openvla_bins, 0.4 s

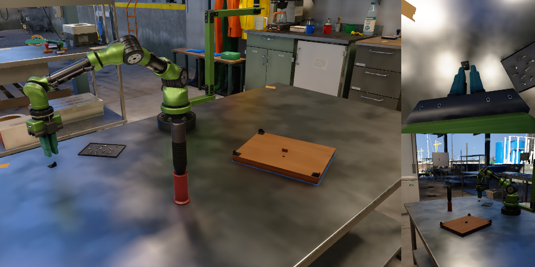R -502 60 1071, 2 91 40, 57 -34 75, 14. Camera 534, -2 -91 -40

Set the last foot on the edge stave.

125 148 141 128 130 129 37
